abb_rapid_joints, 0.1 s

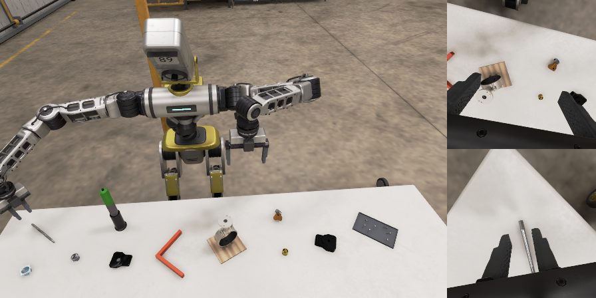R joints 91 83 -112 58 -79 72 99, 340 -657 81, 0 -1 -100, -81 58 0, 30. L joints 128 57 -106 116 -65 96 -122, 360 228 315, 0 -1 -100, 0 100 -1, 110. Torso joints 386. Base. Camera 1020 127 944, -76 3 -65, 6 100 -3
T_ROB_R: MoveAbsJ [91.3,83.2,-112.1,58.5,-78.7,72.4,99.2], vmax, fine, tool0;
T_ROB_R: g_MoveTo 30.0;
T_ROB_L: MoveAbsJ [127.8,57.0,-105.5,116.4,-64.6,96.1,-122.1], vmax, fine, tool0;
T_ROB_L: g_MoveTo 110.0;
Set_torso [385.9];
Set_base [0.0,0.0,0.0];

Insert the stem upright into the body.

T_ROB_R: MoveAbsJ [90.2,82.7,-112.5,58.0,-77.8,71.3,98.9], vmax, fine, tool0;
T_ROB_R: g_MoveTo 26.9;
